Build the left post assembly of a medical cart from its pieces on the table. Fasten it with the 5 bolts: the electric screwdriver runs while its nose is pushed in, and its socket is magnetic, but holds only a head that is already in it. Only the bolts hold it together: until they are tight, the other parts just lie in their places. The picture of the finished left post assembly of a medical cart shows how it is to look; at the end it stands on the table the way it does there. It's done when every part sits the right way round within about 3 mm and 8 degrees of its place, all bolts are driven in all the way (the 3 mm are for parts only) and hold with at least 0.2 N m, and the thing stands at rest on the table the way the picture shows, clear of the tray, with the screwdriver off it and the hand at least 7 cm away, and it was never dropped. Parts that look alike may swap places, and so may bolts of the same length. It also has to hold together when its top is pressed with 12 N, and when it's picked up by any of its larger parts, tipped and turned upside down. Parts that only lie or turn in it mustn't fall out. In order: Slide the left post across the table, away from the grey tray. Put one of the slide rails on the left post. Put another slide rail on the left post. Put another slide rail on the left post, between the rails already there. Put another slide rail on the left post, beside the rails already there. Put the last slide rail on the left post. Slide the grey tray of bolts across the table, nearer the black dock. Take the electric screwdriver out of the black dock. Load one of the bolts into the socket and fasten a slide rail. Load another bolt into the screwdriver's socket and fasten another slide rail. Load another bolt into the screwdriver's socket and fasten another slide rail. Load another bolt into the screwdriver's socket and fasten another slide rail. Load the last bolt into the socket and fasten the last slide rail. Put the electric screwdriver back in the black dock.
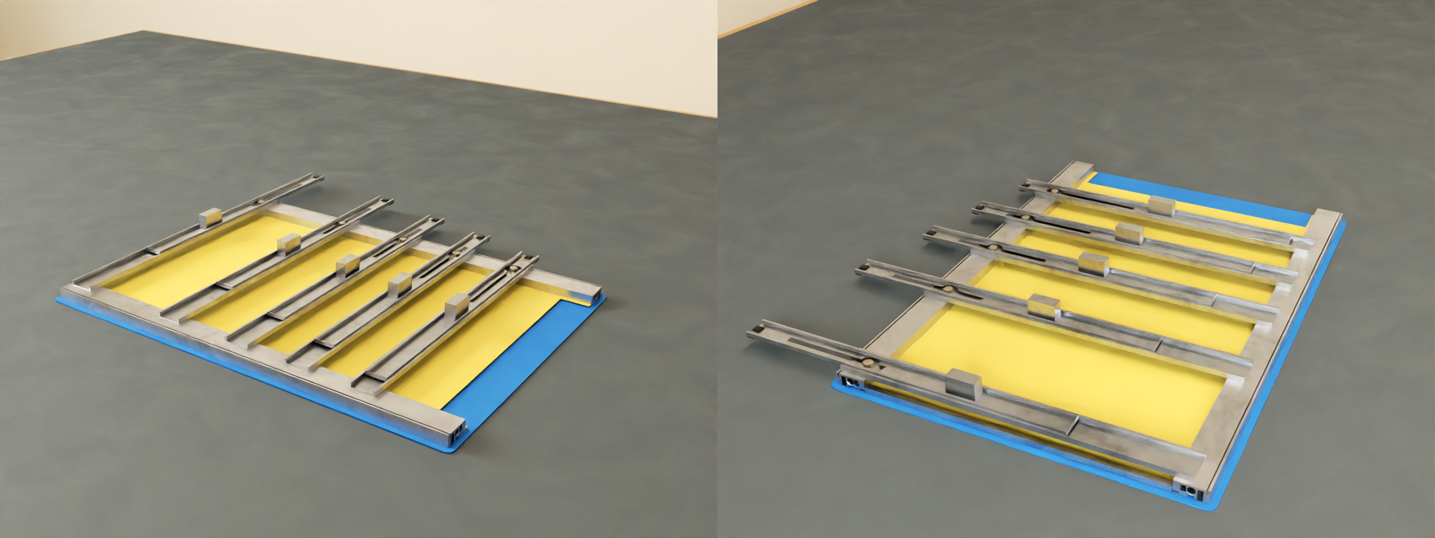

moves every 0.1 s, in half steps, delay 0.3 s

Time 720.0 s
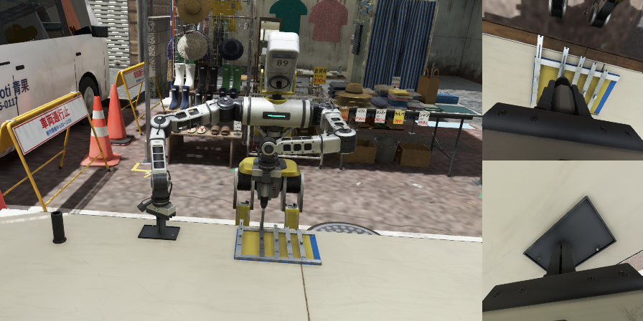C520 R428706609500600502414499551002e417615670 L527670621500600501600500495030e599607624

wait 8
L502502500
L502508500
L502512500
L500512500
L500510500
L502510500
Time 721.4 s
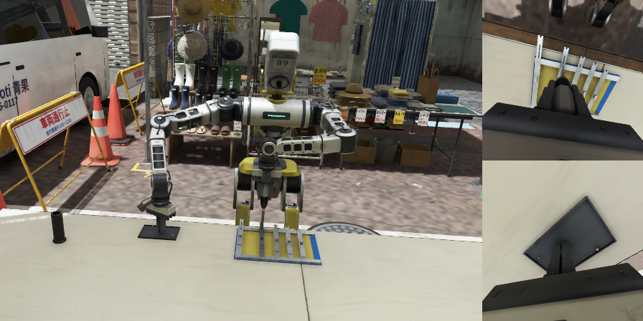C520 R428706609500600502414499551002e417615670 L527670621499600501600501495030e600607624

L502510500
hold
L502512500
hold
hold
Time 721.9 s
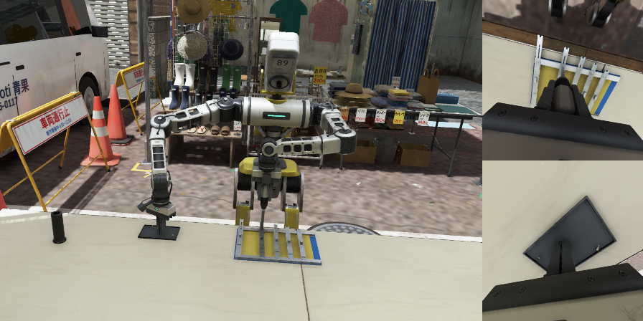C520 R428706609500600502414499551002e417615670 L527671621499600501600501495030e599607624

hold
L502512500
hold
hold
L502512500
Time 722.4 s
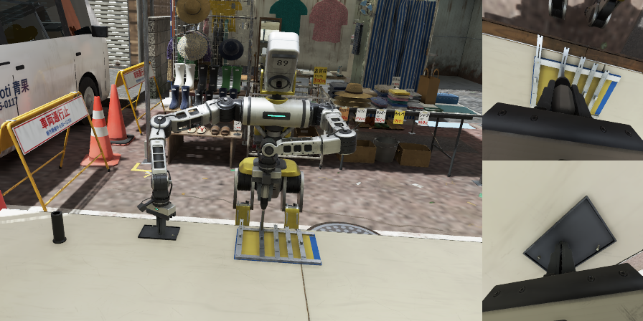C520 R428706609500600502414499551002e417615670 L527671621499600501600501495030e599608624

hold
L502512500
hold
L502512500
hold
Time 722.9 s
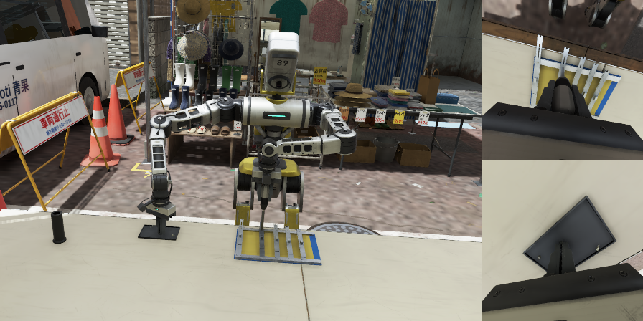C520 R428706609500600501414499551002e417615670 L527671621499600501600501495030e599608624

L502512500
hold
L500512500
hold
L502512500
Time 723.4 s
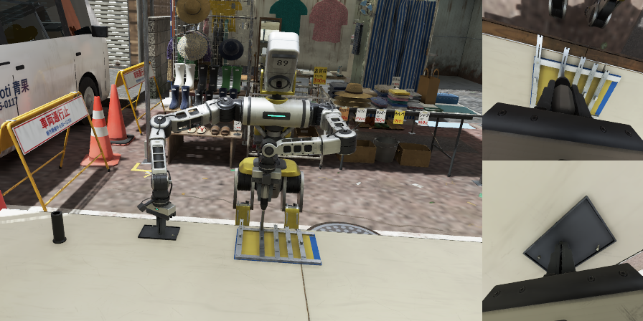C520 R428706609500600501414499551002e417615670 L527671621499600501600501495030e599608624

L502512500
hold
hold
L502514500
L502512500
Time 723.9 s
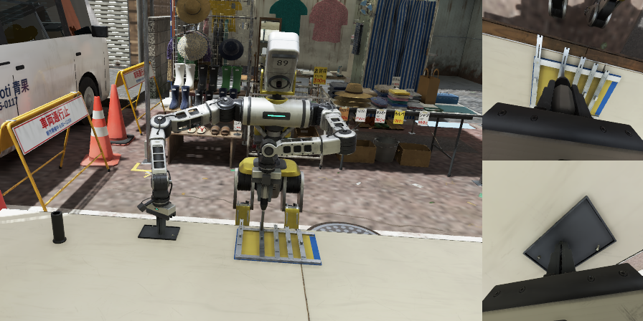C520 R428706609500600501414499551002e417615670 L527672621499600501600501495030e599608624

hold
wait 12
R500498500
R500492500 L502510500
R502484500 L502506500
R506474500500496498500 L502496500
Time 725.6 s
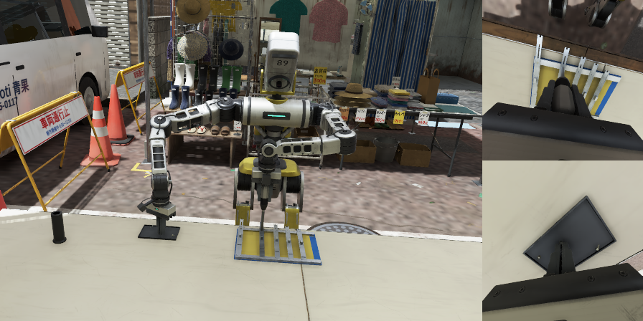C520 R428706609500600502414499551002e417615670 L527672621499600501600501495030e599608624

R514468500498488494500 L502486500
R530464501496478486500 L500470498
R546466504495468480500 L496444496
R562476502493458472500 L494428496
R576486503489450468500 L492418494
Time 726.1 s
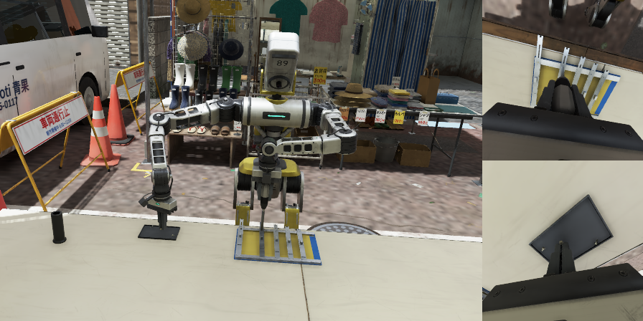C520 R431699609505600500410505543002e415612673 L528668621499600501600501495030e600606624

R582490503485448465500 L490410490
R582488501483448465500 L484408487
R582486499479446465500 L473422481
R580486497475448465500 L461442473
R580488499471450465500 L451464466
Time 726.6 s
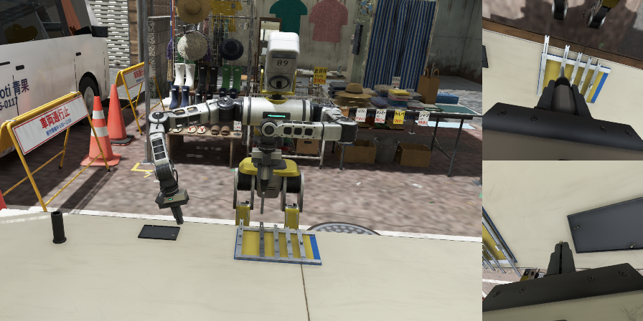C520 R451694610535594498406535498002e415613674 L525646619500600501600500495030e597595624

R582488501469452465500 L449480466
R582486501465454467500 L459492475
R582484497461458467500 L471498483
R582484499459460467500 L486500492
R582484501457462464500e514530488 L496500496
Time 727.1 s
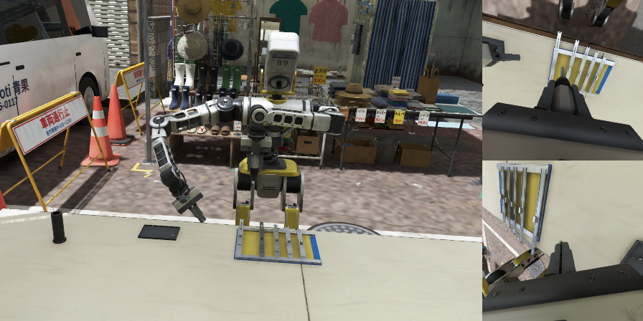C520 R476690610566575497438553442002e416618673 L512637611500600501600500495030e584590625

R578480501455464464500 L500504498
R576480501451468466500 L500506500
R574486503449472466500 L500510502
R570492502451474468500 L500512502
R560500502455480470500 L500512502
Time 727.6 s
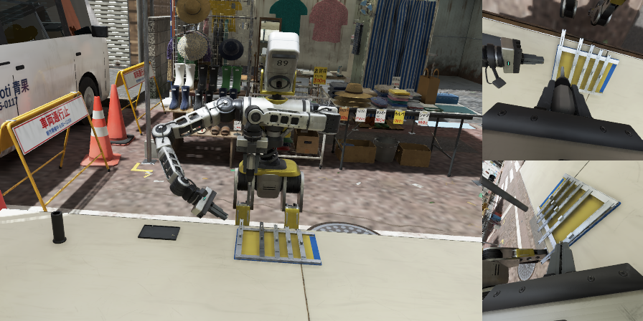C520 R495685609586551497475538411002e421627671 L511638610500600501600500495030e582590626

R550504502461486475500 L500508500
R534508503473490483500
R522508501482494489500
hold
hold
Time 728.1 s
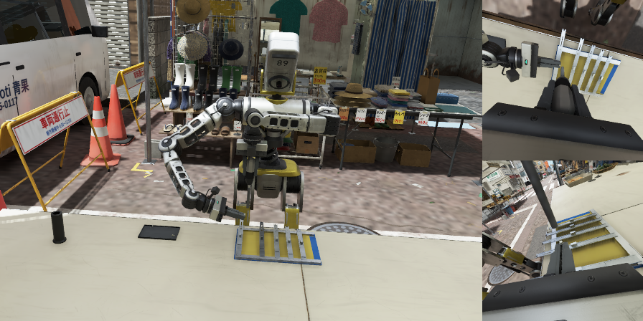C520 R510685610596526498497504400002e428640670 L511640610500600501600500495030e582592625

hold
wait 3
R500500500498500500500
hold
hold
hold
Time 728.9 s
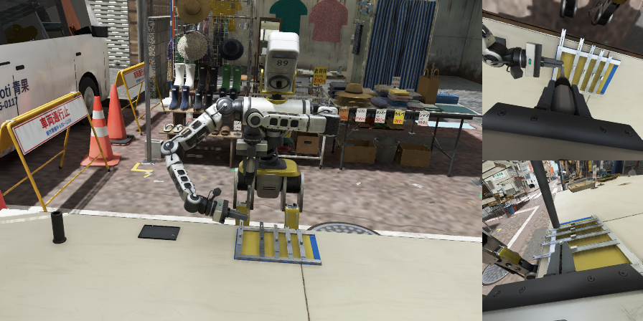C520 R511685610597524498498501400002e429642670 L511640610500600501600500495030e582592625

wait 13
L500500500
L500502500
L500506500
L500510500
L500514498
L500518498
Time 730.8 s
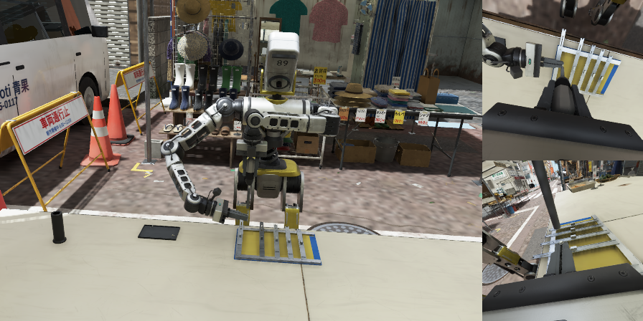C520 R511685610597524498498500400002e429642670 L511641610500600501600500495030e582592625

L502518500
L502514500
L500510500
hold
L500502502
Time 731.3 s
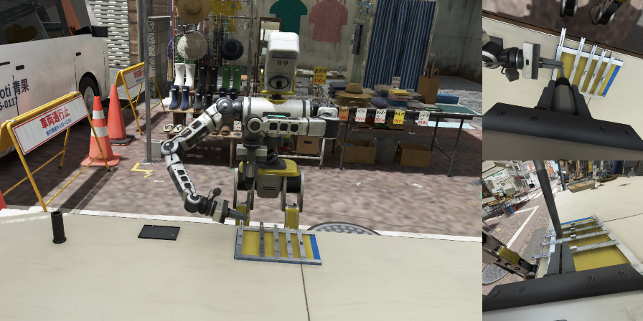C520 R511685610597524498498500400002e429642670 L511646610500600501600500495030e582595625

hold
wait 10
L500500502
L500502502
L500504502
L500504500
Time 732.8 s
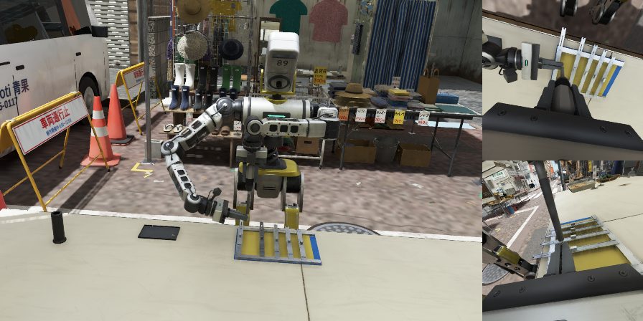C520 R511685610597524498498500400002e429642670 L511647610500600501600500495030e582595625

L500504500
L500502502
L500504502
hold
R500498500 L500498500
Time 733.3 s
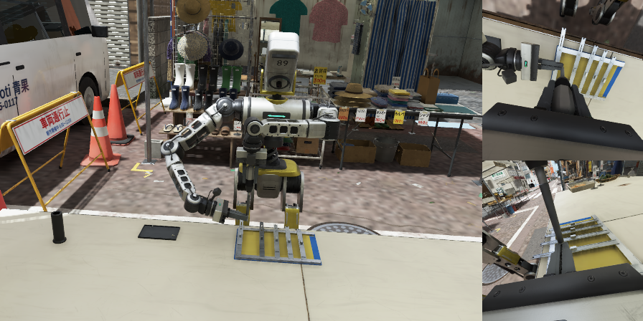C520 R511686610597524498498500400002e429642670 L511648610500600501600500495030e582596625

R500498500
hold
hold
hold
hold
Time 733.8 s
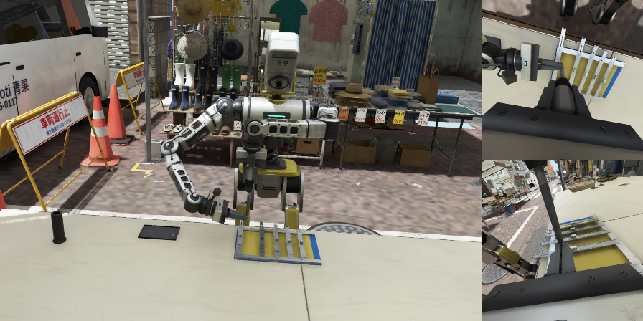C520 R511686610597524498498500400002e429642670 L511648610500600501600500495030e582596625

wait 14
L502500500500494500500
L502500500500478500500
L502500498500466500500
L500500500500462500500
L498502500500460498500
L498502500500460498500
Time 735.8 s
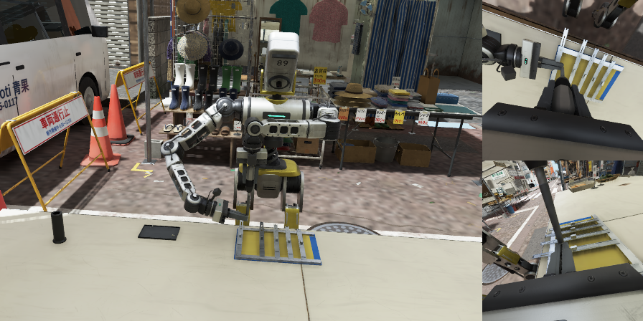C520 R511686610597524498498500400002e430642670 L512648610499600501599501513030e583596625

L498500498500462500500
L498500498500462500500
L500500498498462500500
L502498498498462500500
L502498498500460500500
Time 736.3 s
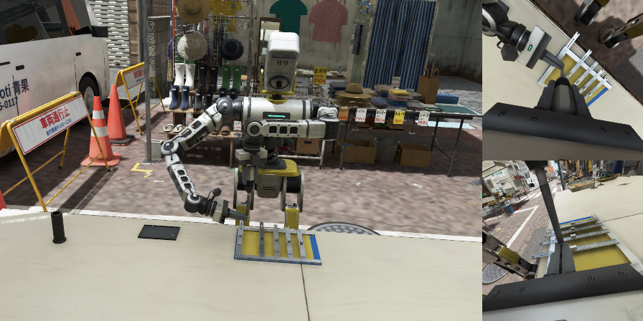C520 R511686610597524498498500400002e429642670 L511649610500600501589500545030e582596625

L502500500500460500500
L502500502498462500500
L500498502498462500500
L498498500500462498500
L498500498500462498500
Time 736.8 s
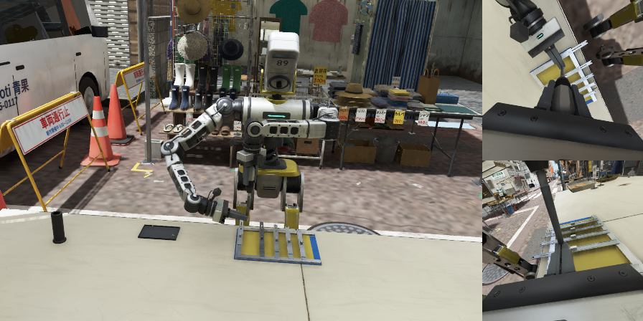C520 R511686610597524498498500400002e430642670 L511649610499600501567500574030e583595625

L498500500498462500500
L500500500498460500500
L502498500500460500500
L502498500500462500500
L500500500498468500500
